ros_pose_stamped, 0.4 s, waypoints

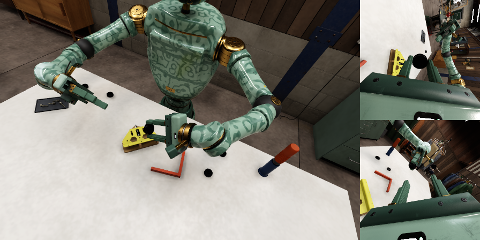R 597 -46 310, 0 100 -3, 50 2 87, 56. L 576 139 277, 1 -90 -44, -47 -39 79, 37. Base. Camera 852 313 711, -63 -19 -75, -44 89 14
right_pose: {position: {x: 0.5974, y: -0.0463, z: 0.3102}, orientation: {x: -0.184, y: -0.692, z: -0.675, w: 0.178}}
right_gripper: {position: 0.0558}
left_pose: {position: {x: 0.5761, y: 0.1391, z: 0.2766}, orientation: {x: 0.823, y: -0.202, z: 0.132, w: 0.514}}
left_gripper: {position: 0.0368}
base: {forward: 0.0000, left: 0.0000, turn_left: 0.000}

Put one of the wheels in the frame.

right_pose: {position: {x: 0.5992, y: -0.0444, z: 0.3099}, orientation: {x: -0.189, y: -0.683, z: -0.682, w: 0.182}}
left_pose: {position: {x: 0.5881, y: 0.0694, z: 0.2940}, orientation: {x: 0.718, y: -0.297, z: 0.247, w: 0.579}}
left_gripper: {position: 0.0251}
base: {forward: 0.0000, left: -0.0001, turn_left: 0.000}
